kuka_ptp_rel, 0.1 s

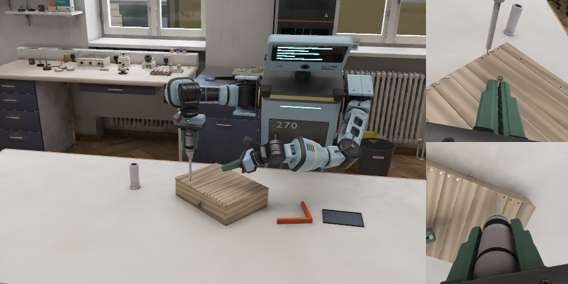R joints 131 64 -84 94 -84 105 36, 510 -413 1009, 1 0 -100, -9 -100 0, 32. L joints 94 -8 -67 68 -88 47 -40, 499 -276 921, -8 -90 -43, -100 8 1, 2. Torso joints 363. Base. Camera 2054 -68 1643, -92 -15 -37, -17 99 1

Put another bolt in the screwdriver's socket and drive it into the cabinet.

R: PTP_REL {A1 -0.05, A2 0.02, A3 -0.02, A4 0.00, A5 -0.03, A6 -0.06, A7 -0.03}
R: GRIP(0.0)
L: GRIP(0.0)
